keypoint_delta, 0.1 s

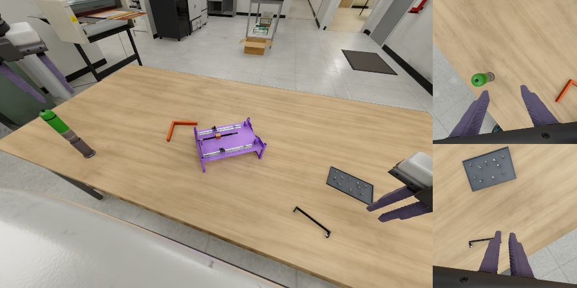R 410 397 114, 0 100 0, 49 0 -87, 17. L -499 251 421, -9 98 15, 75 -4 66, 66. Base. Head 18 50. Camera 545, 0 76 65, 100 0 0

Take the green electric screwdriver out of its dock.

R500500500 L461513494499500498490496509
